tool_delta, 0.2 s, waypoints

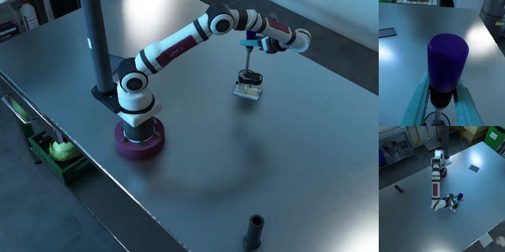R 210 875 1242, -55 48 68, 78 0 63, 29. Camera 1102, 1 73 69, 100 -1 0

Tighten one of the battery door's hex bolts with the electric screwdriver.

R498500501500500500471
